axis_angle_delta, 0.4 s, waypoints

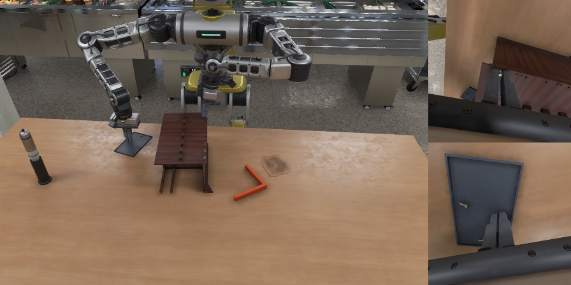R 313 -341 15, 0 0 -100, 1 -100 0, 2. L 328 -8 173, 3 -19 -98, 99 15 0, 6. Base. Camera 1437 143 888, -79 -8 -61, -9 100 -1

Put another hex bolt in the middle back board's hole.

right position: 0.0 -0.1 -0.2; rotation: 0.59 0.24 -0.77 0.6; gripper: 0.0
left position: 0.0 0.0 -0.2; gripper: 0.0
base: 0.0 0.0 0.0
